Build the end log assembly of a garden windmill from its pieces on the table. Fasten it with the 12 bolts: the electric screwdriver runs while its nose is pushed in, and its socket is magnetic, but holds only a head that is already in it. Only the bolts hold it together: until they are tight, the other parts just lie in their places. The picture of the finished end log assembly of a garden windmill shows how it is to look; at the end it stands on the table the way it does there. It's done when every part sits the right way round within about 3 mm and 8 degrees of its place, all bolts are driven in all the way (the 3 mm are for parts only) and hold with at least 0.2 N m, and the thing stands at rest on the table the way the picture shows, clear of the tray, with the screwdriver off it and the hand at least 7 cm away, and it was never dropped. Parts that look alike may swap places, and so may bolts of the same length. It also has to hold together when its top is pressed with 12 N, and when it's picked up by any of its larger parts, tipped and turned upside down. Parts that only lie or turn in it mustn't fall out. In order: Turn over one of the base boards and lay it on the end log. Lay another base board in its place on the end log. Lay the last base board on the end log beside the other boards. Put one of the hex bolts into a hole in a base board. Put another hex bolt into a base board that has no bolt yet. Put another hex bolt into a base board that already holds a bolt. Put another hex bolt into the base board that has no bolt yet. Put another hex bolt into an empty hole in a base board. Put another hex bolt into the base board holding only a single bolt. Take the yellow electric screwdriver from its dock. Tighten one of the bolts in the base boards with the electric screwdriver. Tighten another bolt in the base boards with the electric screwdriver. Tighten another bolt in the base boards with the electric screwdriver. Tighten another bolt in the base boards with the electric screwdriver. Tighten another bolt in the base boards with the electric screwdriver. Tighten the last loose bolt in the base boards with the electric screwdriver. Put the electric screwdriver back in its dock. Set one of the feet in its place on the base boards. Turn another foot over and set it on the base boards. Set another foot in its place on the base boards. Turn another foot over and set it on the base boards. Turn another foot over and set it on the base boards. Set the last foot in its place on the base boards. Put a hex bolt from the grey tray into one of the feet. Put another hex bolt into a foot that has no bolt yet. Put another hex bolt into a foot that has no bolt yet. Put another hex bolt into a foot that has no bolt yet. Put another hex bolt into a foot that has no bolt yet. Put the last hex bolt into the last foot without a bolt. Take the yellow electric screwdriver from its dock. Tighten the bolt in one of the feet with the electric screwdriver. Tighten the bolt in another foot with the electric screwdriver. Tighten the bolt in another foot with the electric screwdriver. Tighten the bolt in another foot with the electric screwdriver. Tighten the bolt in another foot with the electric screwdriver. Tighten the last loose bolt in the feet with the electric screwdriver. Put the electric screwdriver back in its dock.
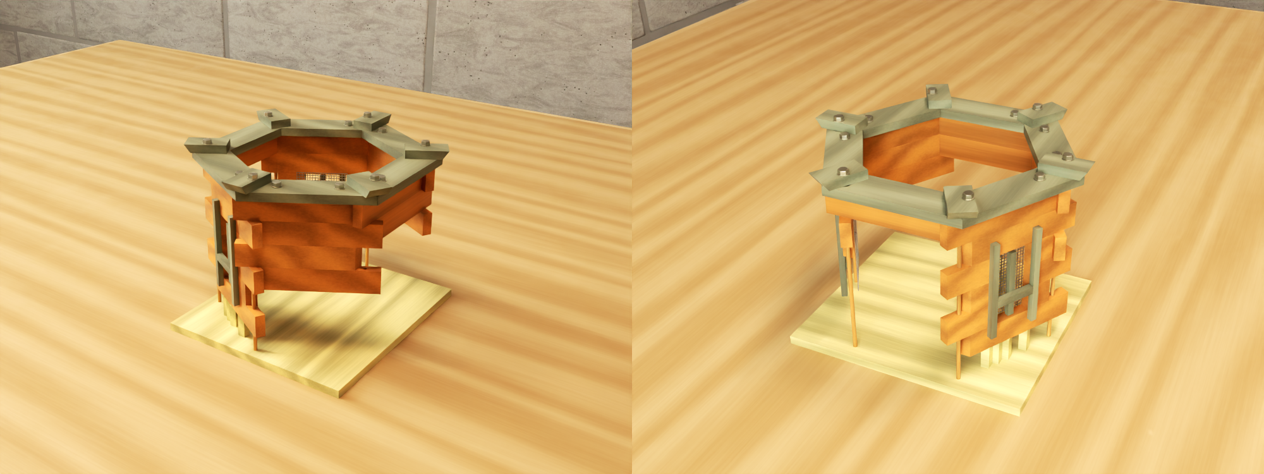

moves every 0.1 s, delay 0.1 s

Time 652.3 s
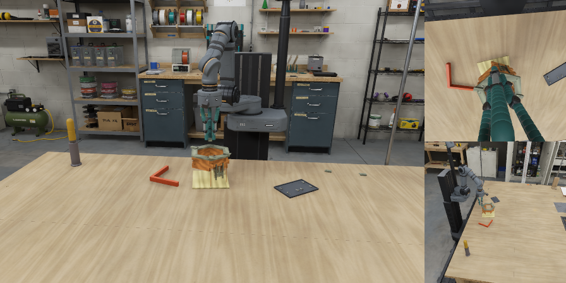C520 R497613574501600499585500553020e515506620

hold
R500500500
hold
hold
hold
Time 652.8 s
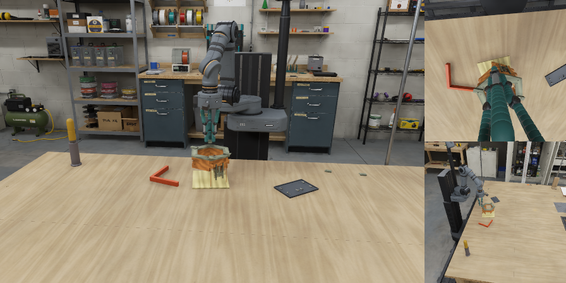C520 R497614574500600499585501553020e515506619

hold
R499502500502500500500
R499504500
R500504500
R500503500
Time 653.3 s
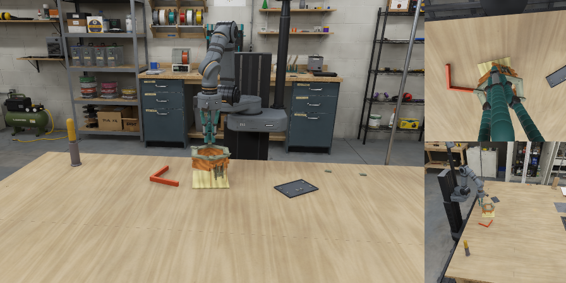C520 R497615574500600501585499553020e514506617

R500502500500500500500
hold
R500501500
R500501500
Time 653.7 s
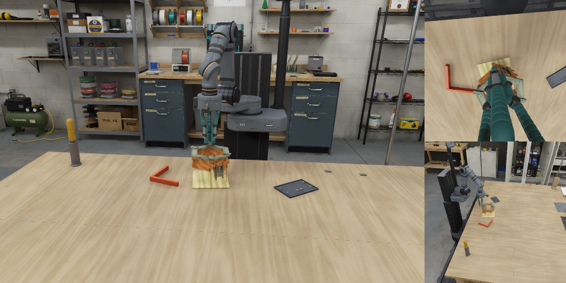C520 R497616574500600501585499553020e514506617

R500502500
hold
R500502500
R500502500
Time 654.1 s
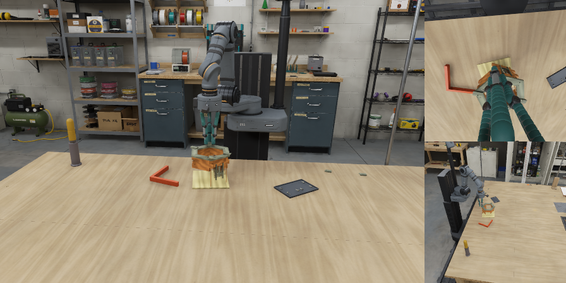C520 R497617574500600501584499553020e514506616

R500502500
hold
R500501500
hold
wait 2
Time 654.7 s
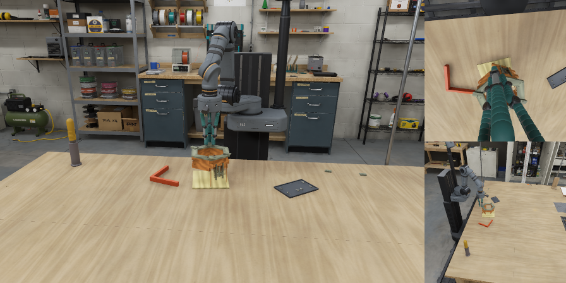C520 R497617574500600501585499553020e514506616

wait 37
R500501500500500500514
R500501500500500500509
hold
hold
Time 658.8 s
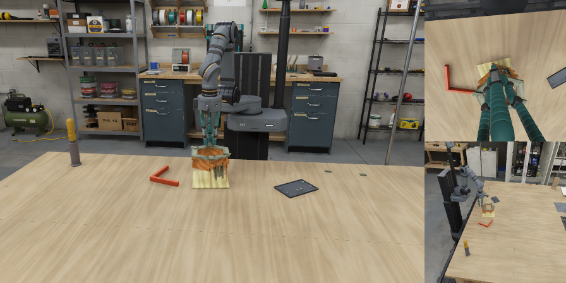C520 R497617574500600501585500553029e514506616

R500500500
R500498500
R499495500
R499491500
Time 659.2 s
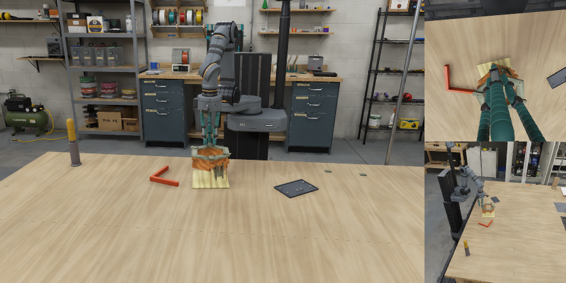C520 R497617574500600501585499553029e514506616

R500488500500500500503
R503483498500499500500
R511482494501495500500
R524488487501486500500
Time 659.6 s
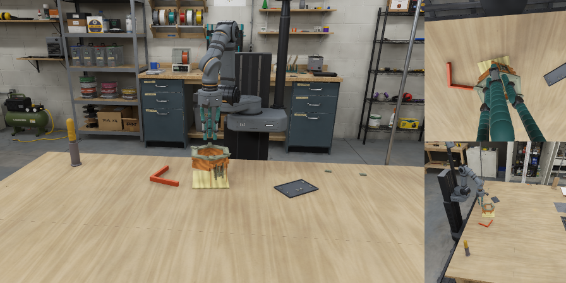C520 R498610573500600500584500555032e515506619

R536495480500478499500
R542498477500474499500
R545499477500473499500
R546501478500473499500
